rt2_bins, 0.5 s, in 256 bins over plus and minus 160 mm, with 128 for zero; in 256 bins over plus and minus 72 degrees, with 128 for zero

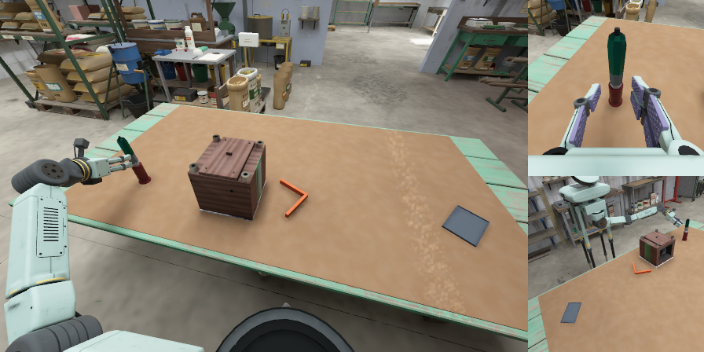R 639 643 159, 84 22 -50, 26 -97 1, 50. Base. Head 14 43. Camera 236 20 595, 71 17 -68, 24 -97 0

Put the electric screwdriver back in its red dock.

1 128 128 128 128 128 128 149 128 128 128 128 128
